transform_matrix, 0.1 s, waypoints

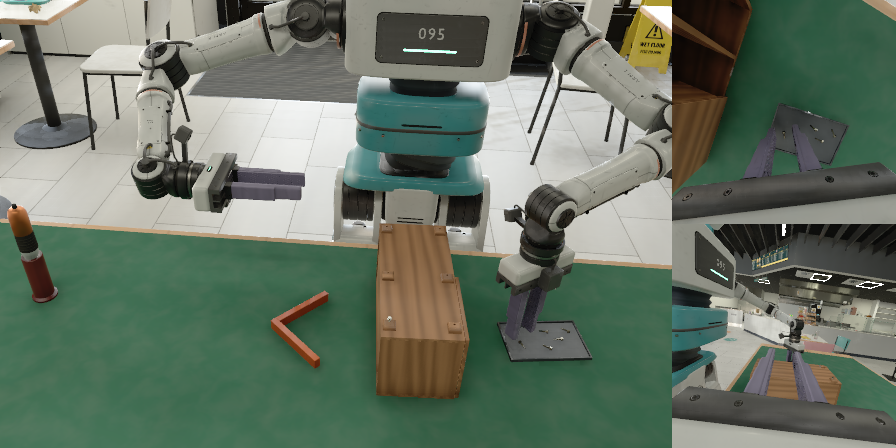R 386 -220 267, 0 100 0, 100 0 0, 34. L 452 196 37, 0 0 -100, -57 82 0, 30. Base. Camera 1275 -68 813, -82 -8 -57, -10 99 1
right matrix: 0.004 1.000 -0.003 0.386 -0.002 0.003 1.000 -0.220 1.000 -0.003 0.003 0.267; gripper: 0.034
left matrix: -0.822 -0.569 0.004 0.452 -0.569 0.822 0.003 0.196 -0.005 0.000 -1.000 0.037; gripper: 0.030
base: 0.000 0.000 0.000

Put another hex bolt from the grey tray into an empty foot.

right matrix: 0.007 1.000 0.003 0.386 0.003 -0.003 1.000 -0.220 1.000 -0.007 -0.003 0.267
left matrix: -0.818 -0.575 -0.003 0.452 -0.575 0.818 -0.004 0.196 0.005 -0.001 -1.000 0.030; gripper: 0.012
